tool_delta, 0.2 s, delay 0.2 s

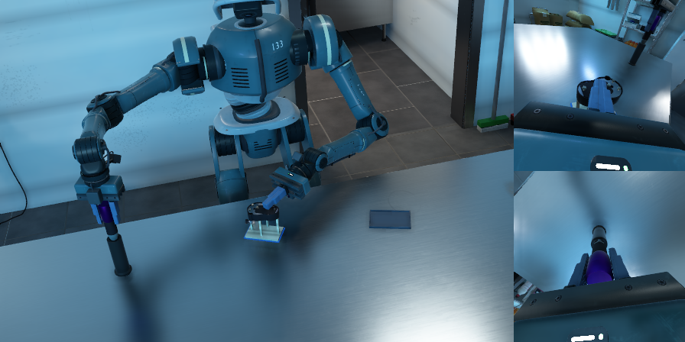R -484 951 1317, 0 100 0, 99 0 -16, 35. L -77 1036 1439, -69 19 -70, -71 0 70, 0. Base. Camera 1130, -6 54 84, 99 10 0

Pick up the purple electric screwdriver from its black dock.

R500501425500500500465 L495500500500498500500 B500500500
